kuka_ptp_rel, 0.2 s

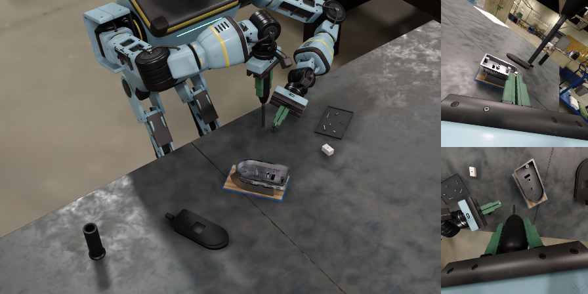R joints 132 10 -84 86 104 -99 58, 479 10 1063, 0 0 -100, 34 -94 0, 35. L joints 72 56 -75 120 27 -2 -134, 471 70 891, 45 -88 -16, -83 -48 29, 2. Torso joints 397. Base. Camera 1573 -868 2164, -61 40 -69, 58 81 -4

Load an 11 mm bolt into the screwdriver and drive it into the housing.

R: PTP_REL {A1 0.00, A2 -0.27, A3 -0.01, A4 -0.27, A5 -0.03, A6 0.00, A7 0.00}
R: GRIP(0.0)
L: PTP_REL {A1 10.08, A2 -3.50, A3 -11.33, A4 -5.46, A5 -3.71, A6 10.50, A7 -1.74}
L: GRIP(0.0)
